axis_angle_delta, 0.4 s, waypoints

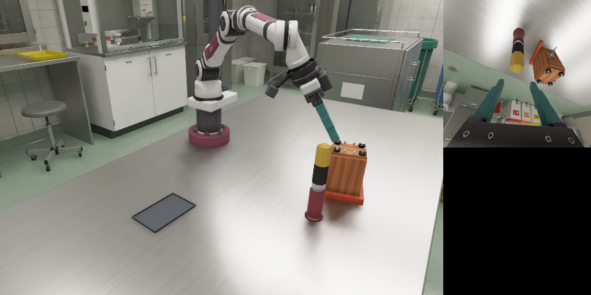R 550 -228 249, 45 24 -86, -46 89 1, 58. Camera 745 -935 530, -53 73 -43, 81 59 0

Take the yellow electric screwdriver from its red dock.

position: 0.1 -0.2 -1.3; rotation: 0.12 -0.77 -0.63 1.7
